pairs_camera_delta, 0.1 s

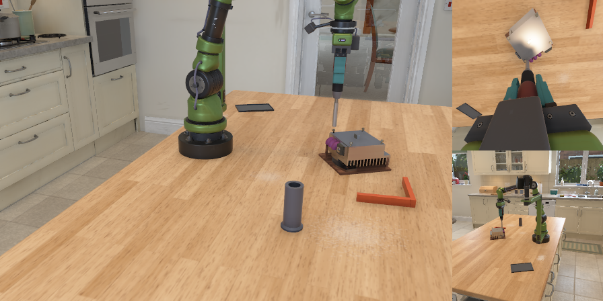R 313 -204 1188, 1 93 36, -23 36 -91, 35. Camera 485, 0 -93 -36

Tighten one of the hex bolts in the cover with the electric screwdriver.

position x=+1 y=+0 z=+5 rotation rx=+0.0 ry=-0.1 rz=+0.0 grip=-35
